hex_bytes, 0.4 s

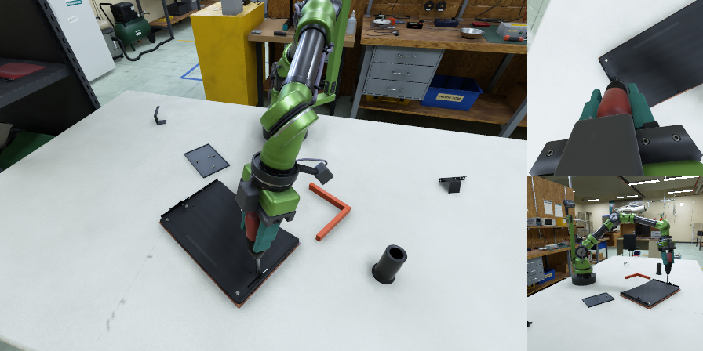R -24 381 254, -24 96 -13, -47 0 88, 41. Camera 542, -2 69 73, 100 2 0

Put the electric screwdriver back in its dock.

7997DD7E67C28B07EFAC5
